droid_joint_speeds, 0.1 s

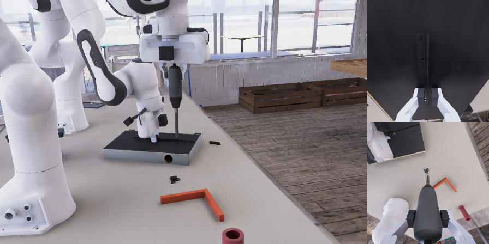R joints 17 -29 -3 149 -2 60 -36, 430 -270 322, 0 0 -100, 78 -63 0, 38. L joints 89 30 -33 135 37 19 -1, 391 -32 55, 10 -2 -99, 45 89 3, 10. Camera 260 -1189 486, 19 93 -31, 98 -21 -4

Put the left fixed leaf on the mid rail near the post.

[-0.03, -0.02, -0.04, 0.01, -0.02, 0.00, -0.05, 1.00, 0.05, -0.05, -0.06, 0.02, -0.05, 0.03, 0.04, 0.88]
